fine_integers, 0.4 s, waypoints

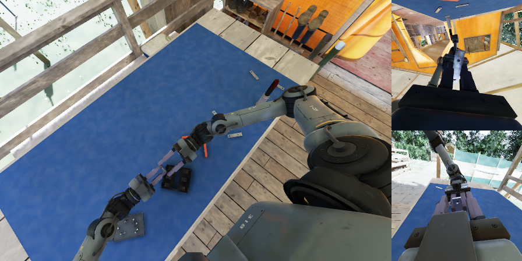R 342 -11 250, 0 100 0, 94 0 34, 45. L 354 8 213, -1 -100 1, 94 0 34, 19. Base. Head -43 69. Camera 201 -38 866, 26 -25 -93, -69 -73 0
34165,-1090,24966,-10296,-14629,-14619,4509,35441,760,21333,13518,9404,-9567,1901,0,0,0,-7586,12000

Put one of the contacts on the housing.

34216,-2568,25057,-10291,-14631,-14639,8509,35245,2465,21315,13736,9474,-9415,806,-1,8,-1,-7586,12000
